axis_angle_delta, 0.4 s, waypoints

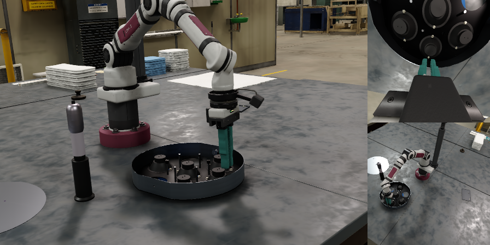R 515 -47 67, 4 1 -100, -26 96 0, 10. Camera 1169 -741 435, -73 63 -27, 66 75 -5

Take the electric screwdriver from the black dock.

position: -5.9 -4.3 3.9; rotation: -0.06 0.02 1.00 25.2; gripper: 1.0
